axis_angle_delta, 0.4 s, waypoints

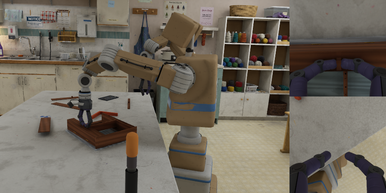R 331 -271 154, 0 0 -100, -35 -94 0, 26, tips 0 -21 146, 0 21 147. L 495 219 62, -1 4 -100, 84 -53 -3, 4, tips 0 12 130, 0 -8 130. Base. Camera -116 1292 506, 27 -94 -23, -96 -28 3

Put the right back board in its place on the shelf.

right position: 0.0 0.0 0.0; thumb: 0.0 0.0 0.0; index: 0.0 0.0 0.0
left position: 0.0 0.1 -0.1; rotation: 0.87 -0.09 -0.48 0.3; gripper: 0.7; thumb: 0.0 0.2 0.0; index: 0.0 -0.2 0.0
base: 0.0 0.0 0.0
